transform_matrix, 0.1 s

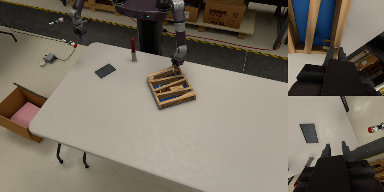R 462 -350 227, 0 0 -100, -37 -93 0, 38. L 404 377 88, -22 -19 -96, -70 -66 29, 19. Base. Camera 1702 611 1372, -58 -23 -78, -31 95 -4
right matrix: 0.928 -0.372 -0.004 0.462 -0.372 -0.928 0.001 -0.350 -0.004 0.000 -1.000 0.227; gripper: 0.038
left matrix: 0.684 -0.696 -0.219 0.404 -0.729 -0.656 -0.193 0.377 -0.009 0.292 -0.956 0.088; gripper: 0.019
base: 0.000 0.000 0.000

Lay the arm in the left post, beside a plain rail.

left matrix: 0.685 -0.698 -0.211 0.404 -0.729 -0.658 -0.189 0.378 -0.007 0.283 -0.959 0.080; gripper: 0.000
